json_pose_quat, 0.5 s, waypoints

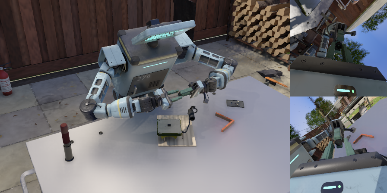R 447 -12 251, 0 100 0, 87 0 -50, 34. L 446 9 251, 0 -100 0, 50 0 86, 23. Base. Camera 1717 -903 1170, -75 40 -52, 48 88 0
{"right": {"position": [0.447, -0.012, 0.251], "rotation": [0.612, -0.613, -0.354, -0.353], "gripper": 0.034}, "left": {"position": [0.446, 0.009, 0.251], "rotation": [0.682, 0.683, 0.183, -0.184], "gripper": 0.023}, "base": [0.000, 0.000, 0.000]}

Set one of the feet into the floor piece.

{"right": {"position": [0.416, -0.134, 0.219], "rotation": [0.524, -0.690, -0.396, -0.304]}, "left": {"position": [0.456, 0.010, 0.213], "rotation": [0.504, 0.850, 0.128, -0.080], "gripper": 0.000}}
